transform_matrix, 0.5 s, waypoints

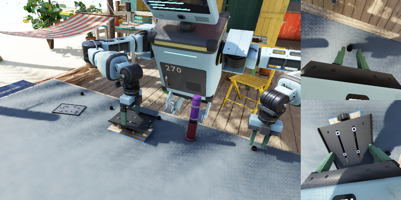R 478 -94 76, 0 -2 -100, -100 -6 0, 106. L 326 430 35, 0 -1 -100, -5 100 -1, 34. Base. Camera 1109 324 566, -78 -40 -47, -47 88 4
right matrix: 0.056 -0.998 0.001 0.478 -0.998 -0.056 -0.018 -0.094 0.018 0.000 -1.000 0.076; gripper: 0.106
left matrix: -0.999 -0.054 -0.002 0.326 -0.054 0.999 -0.008 0.430 0.003 -0.008 -1.000 0.035; gripper: 0.034
base: 0.000 0.000 0.000

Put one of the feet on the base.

right matrix: 0.055 -0.998 0.000 0.479 -0.998 -0.055 -0.016 -0.093 0.016 0.001 -1.000 0.073; gripper: 0.110
left matrix: -0.999 -0.054 -0.002 0.325 -0.054 0.999 -0.008 0.430 0.003 -0.008 -1.000 0.035
